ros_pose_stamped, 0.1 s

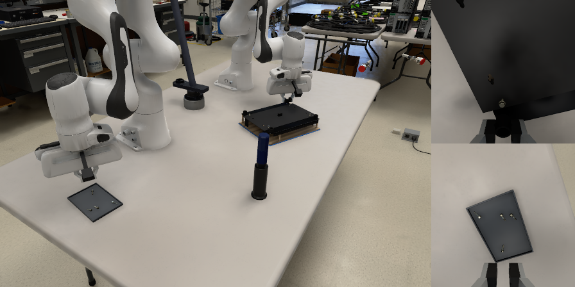R 160 -718 855, 0 0 -100, -50 -87 0, 13. L 406 160 828, 0 0 -100, -71 -71 0, 16. Camera 842 -1113 1375, -47 72 -51, 84 54 -1
right_pose: {position: {x: 0.1603, y: -0.7183, z: 0.8548}, orientation: {x: -0.966, y: 0.259, z: 0.002, w: 0.000}}
right_gripper: {position: 0.0134}
left_pose: {position: {x: 0.4060, y: 0.1605, z: 0.8284}, orientation: {x: 0.924, y: -0.384, z: -0.001, w: 0.001}}
left_gripper: {position: 0.0165}

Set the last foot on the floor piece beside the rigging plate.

right_pose: {position: {x: 0.1604, y: -0.7182, z: 0.8549}, orientation: {x: -0.966, y: 0.259, z: 0.002, w: 0.000}}
left_pose: {position: {x: 0.4066, y: 0.1596, z: 0.8279}, orientation: {x: 0.924, y: -0.384, z: -0.001, w: 0.001}}
left_gripper: {position: 0.0105}
